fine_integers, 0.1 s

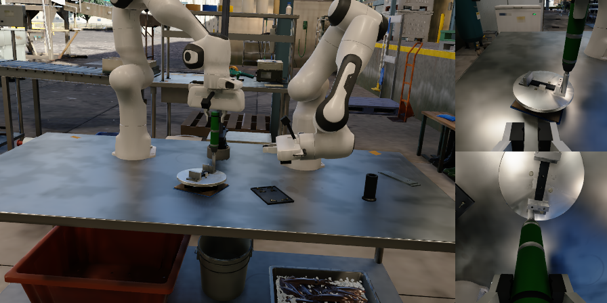R 347 12 1001, 0 0 -100, -26 -96 1, 30. L 429 194 925, 0 -99 -10, -100 0 0, 11. Camera 1883 150 1309, -96 -6 -27, -7 100 4
34662,1179,100087,31088,-4152,-54,2985,42927,19408,92458,12794,-12899,11584,1129

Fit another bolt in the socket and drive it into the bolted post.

34661,1186,99687,31070,-4156,-32,18,42926,19424,92457,12791,-12899,11589,1129
